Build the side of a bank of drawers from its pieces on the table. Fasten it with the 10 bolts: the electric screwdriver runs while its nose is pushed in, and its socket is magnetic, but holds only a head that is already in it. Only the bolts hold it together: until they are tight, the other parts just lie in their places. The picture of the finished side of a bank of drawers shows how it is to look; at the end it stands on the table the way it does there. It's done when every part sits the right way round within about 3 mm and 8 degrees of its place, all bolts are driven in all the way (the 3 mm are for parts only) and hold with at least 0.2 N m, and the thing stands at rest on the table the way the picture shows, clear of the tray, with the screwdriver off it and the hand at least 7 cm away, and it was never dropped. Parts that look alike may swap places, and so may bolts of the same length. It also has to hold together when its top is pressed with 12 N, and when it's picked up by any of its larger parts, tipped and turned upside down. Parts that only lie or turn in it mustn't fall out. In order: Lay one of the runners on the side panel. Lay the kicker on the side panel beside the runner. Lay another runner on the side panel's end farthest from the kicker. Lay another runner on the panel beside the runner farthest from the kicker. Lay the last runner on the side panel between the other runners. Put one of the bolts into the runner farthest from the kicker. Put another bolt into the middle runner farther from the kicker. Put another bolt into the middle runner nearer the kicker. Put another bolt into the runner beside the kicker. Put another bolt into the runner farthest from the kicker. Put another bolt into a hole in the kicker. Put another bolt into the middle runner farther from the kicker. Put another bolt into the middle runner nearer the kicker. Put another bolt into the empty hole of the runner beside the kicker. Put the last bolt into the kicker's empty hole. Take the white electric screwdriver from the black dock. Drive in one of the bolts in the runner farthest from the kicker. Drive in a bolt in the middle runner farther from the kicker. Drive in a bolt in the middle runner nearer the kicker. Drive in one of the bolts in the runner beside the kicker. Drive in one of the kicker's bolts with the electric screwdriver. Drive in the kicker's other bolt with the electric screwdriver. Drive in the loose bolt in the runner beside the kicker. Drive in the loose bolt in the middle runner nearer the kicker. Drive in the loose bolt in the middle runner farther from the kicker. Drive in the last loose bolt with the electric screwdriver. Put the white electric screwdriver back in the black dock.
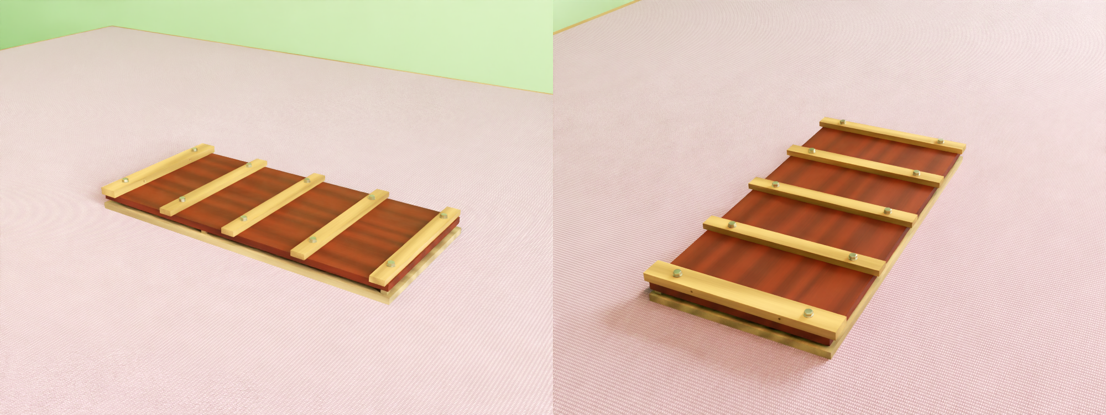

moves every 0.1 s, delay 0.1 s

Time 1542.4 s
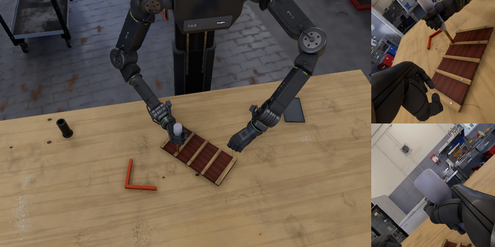C557 R502762400593495463463487408000t530555585i517530559m505529559r492525556l482525554e430740491 L550772397500600501590500543004t515473590i515448592m505464562r491466556l482467550e609687453

hold
Rl499508485
hold
Ri501509487
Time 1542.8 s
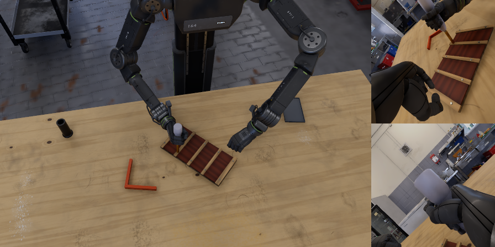C557 R502762400593495463463487408000t530555585i517530559m505529559r492525556l482525554e430740491 L550772397500600501590500543004t515473590i515448592m505464562r491466556l482467550e609687453

hold
R499503501
hold
hold
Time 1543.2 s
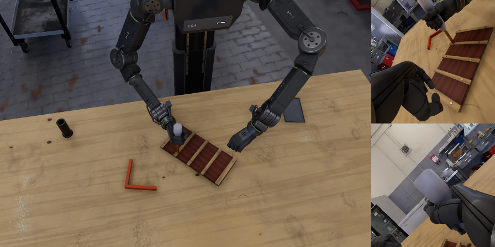C557 R502762400593495463463487408000t530555585i516530559m505529559r492525556l482524554e430740491 L550772397500600501590500543004t515473590i515448592m505464562r491466556l482467550e609687453

hold
Rl500509484
hold
R500503501r499511487
